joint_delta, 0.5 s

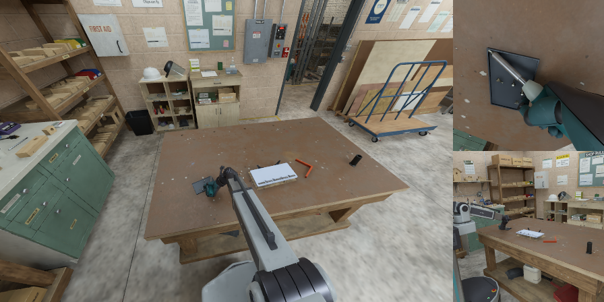R joints -3 69 95 47 -72 89, 612 211 40, 14 98 -15, -15 -13 -98, 0, tips 36 65 102, 19 31 73, 5 28 74, -9 26 68, -20 27 68. Torso joints 645. Base. Camera 35 156 872, 73 -13 -67, -18 -98 0

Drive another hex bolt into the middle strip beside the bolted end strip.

R499501508499495498500t498502499i501499495m500500500r501500492l502500483 B500500500
